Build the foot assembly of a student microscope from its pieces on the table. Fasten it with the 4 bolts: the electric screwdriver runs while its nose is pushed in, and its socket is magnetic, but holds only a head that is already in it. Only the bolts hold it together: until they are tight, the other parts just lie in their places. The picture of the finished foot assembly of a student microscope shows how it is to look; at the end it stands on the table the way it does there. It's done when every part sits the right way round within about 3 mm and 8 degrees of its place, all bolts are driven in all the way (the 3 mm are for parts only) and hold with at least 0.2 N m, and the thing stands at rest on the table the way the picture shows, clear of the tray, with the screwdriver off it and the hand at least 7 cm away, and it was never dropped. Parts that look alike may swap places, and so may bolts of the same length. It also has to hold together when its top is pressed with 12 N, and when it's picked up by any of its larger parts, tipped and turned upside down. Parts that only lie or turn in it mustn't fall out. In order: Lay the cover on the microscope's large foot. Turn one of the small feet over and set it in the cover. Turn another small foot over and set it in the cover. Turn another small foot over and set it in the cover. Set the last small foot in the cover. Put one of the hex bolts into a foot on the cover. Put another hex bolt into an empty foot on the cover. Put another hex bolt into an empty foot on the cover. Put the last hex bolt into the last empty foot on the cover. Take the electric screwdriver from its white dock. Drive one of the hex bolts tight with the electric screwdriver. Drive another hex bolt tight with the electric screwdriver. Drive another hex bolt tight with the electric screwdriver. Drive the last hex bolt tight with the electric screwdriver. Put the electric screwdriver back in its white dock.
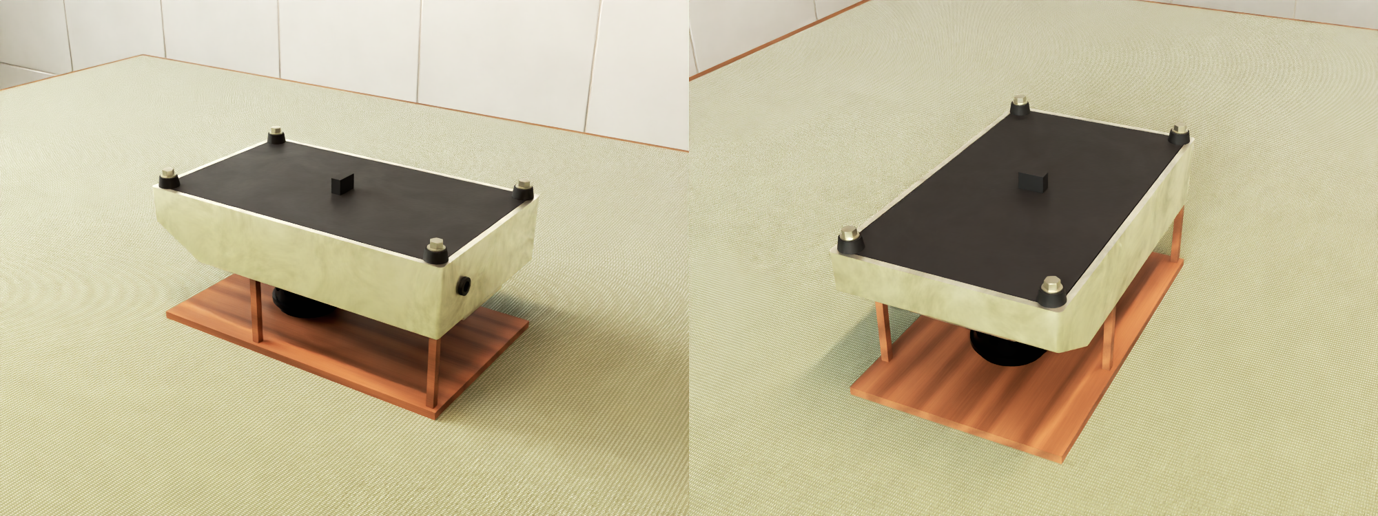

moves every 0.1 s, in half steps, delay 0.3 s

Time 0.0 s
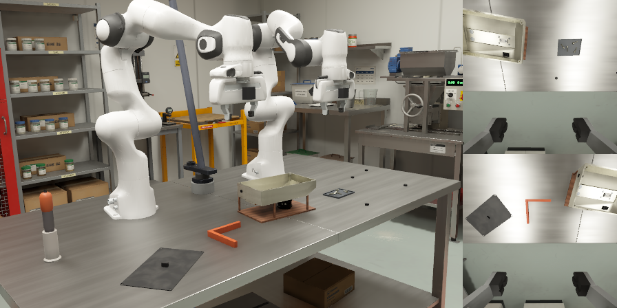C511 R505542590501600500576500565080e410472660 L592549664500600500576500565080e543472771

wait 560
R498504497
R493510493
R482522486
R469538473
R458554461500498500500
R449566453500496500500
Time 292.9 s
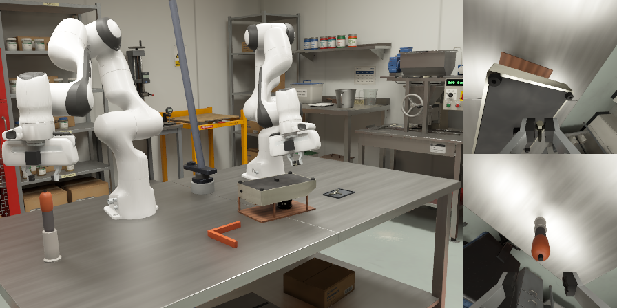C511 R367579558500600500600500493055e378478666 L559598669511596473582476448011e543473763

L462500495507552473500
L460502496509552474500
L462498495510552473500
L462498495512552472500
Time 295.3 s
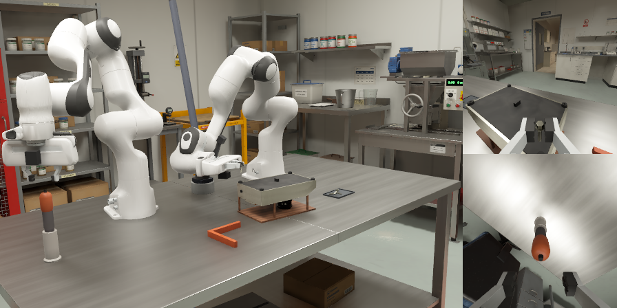C511 R367579558500600500600500493055e378478666 L506593653589494454454500411011e519503717

L500506500
hold
hold
hold
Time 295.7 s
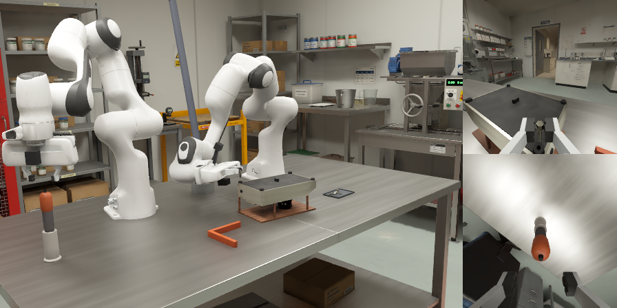C511 R367579558500600500600500493055e378478666 L506597653588488455454500411011e516509714

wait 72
L501502502
L501504502
L501506502
L500508500
L500510500498500501500
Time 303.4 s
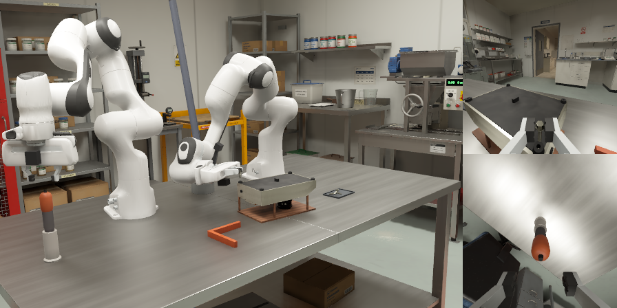C511 R367579558500600500600500493055e378478666 L506598653588489455454500411011e516509714

L498510501
L498508501
hold
L502504499
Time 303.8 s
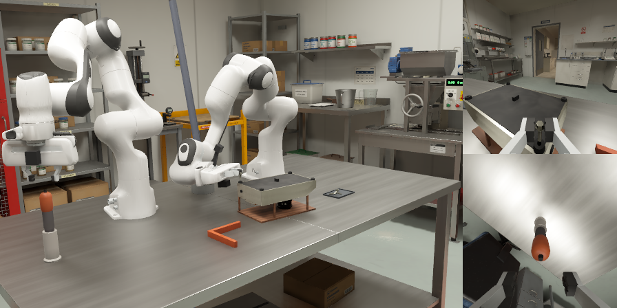C511 R367579558500600500600500493055e378478666 L506599653588489455454499411011e516510713

hold
L500504500
L500504500
L500504500
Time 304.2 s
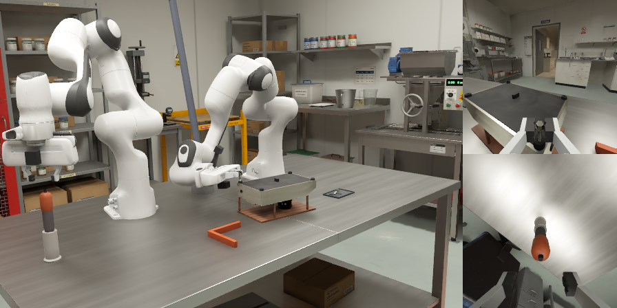C511 R367579558500600500600500493055e378478666 L506600653588489455454499411011e516511713

L500504500
L500506500
L502506499
L502506499
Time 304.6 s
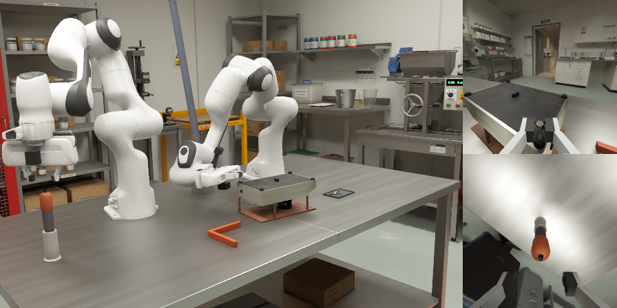C511 R367579558500600500600500493055e378478666 L506601653588489455454499411011e516511712

L502506499
L501508502
L501508502e505508494
L500508500
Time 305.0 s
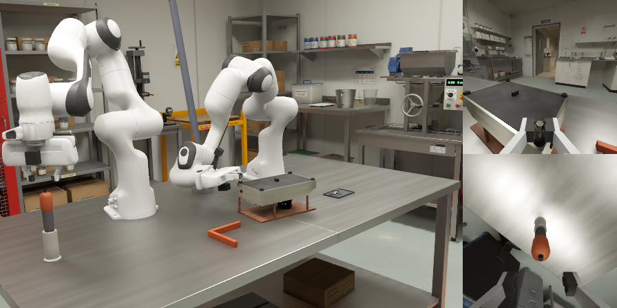C511 R367579558500600500600500493055e378478666 L506602653588489455454499411011e515512712

hold
L501504502
hold
L502504499
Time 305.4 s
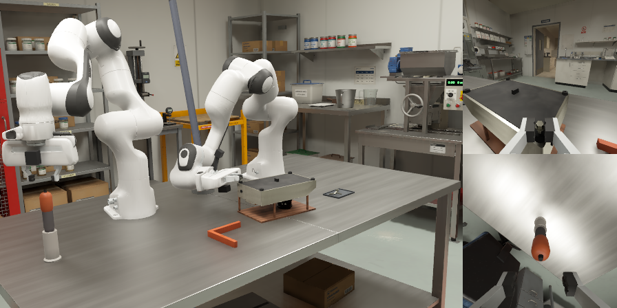C511 R367579558500600500600500493055e378478666 L506604653588489455454499411011e516514711

hold
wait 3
L502504499500502500514
L502504499500502500507
L502504499500500500500
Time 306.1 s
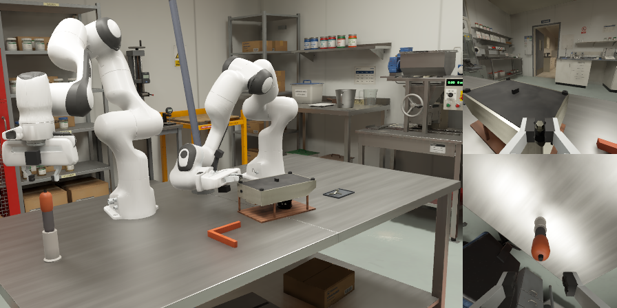C511 R367579558500600500600500493055e378478666 L506604653588489455454499411011e516514711

L500500500
hold
hold
hold
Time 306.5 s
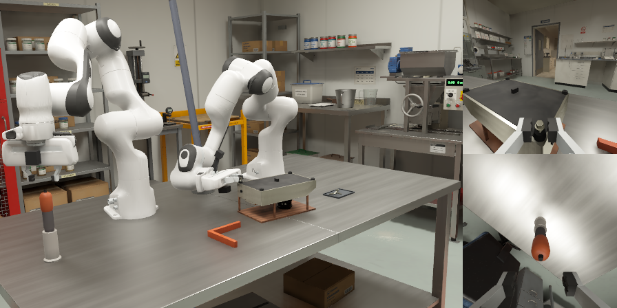C511 R367579558500600500600500493055e378478666 L506605653588488454454499411018e516514711

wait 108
L500496500
L498492501
L497482502
L497472502
L494462502
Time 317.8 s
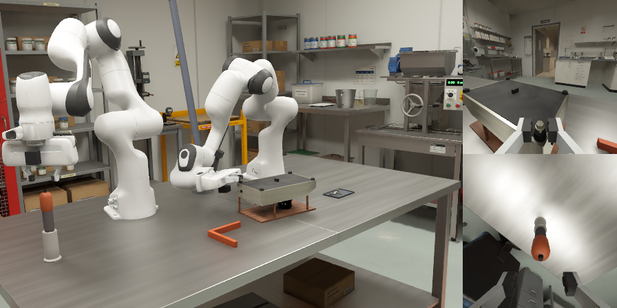C511 R367579558500600500600500493055e378478666 L506604653588488454454499411018e516514711

L492460503
L496460505499500506500
L506468508498502514500
L517478510494502526500
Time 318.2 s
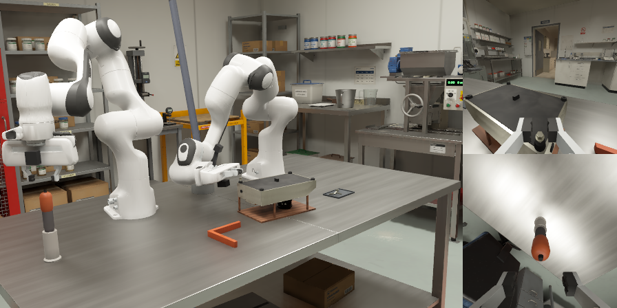C511 R367579558500600500600500493055e378478666 L505598653588489454454499411018e516510713

L528490515491502539500
L537500518489502550500
L542508521489500557500
L545510522489498560500
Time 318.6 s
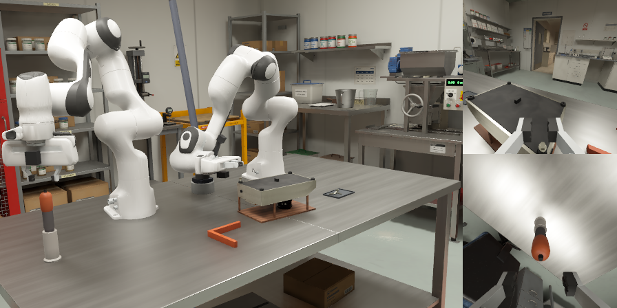C511 R367579558500600500600500493055e378478666 L507592655588499453453490412018e520501718

L545512522490496561500
L545512522491492560500
L545512522493490562500
L544510520493488562500
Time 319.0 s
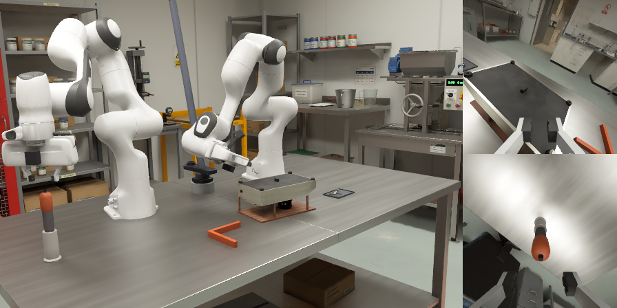C511 R367579558500600500600500493055e378478666 L515594660582529451462464415018e531487730

L544508520494486561500
L542506517492480557500
L540506511490476554500
L540506504486470549500
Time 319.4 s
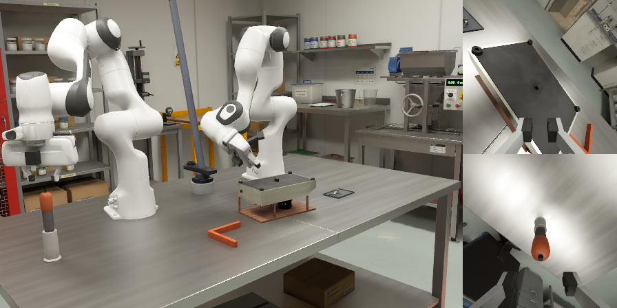C511 R367579558500600500600500493055e378478666 L523596664569555453484448416018e536477750

L539504499484464546500
L536502496483460544500
L536502496484460543500
L536502496486460542500
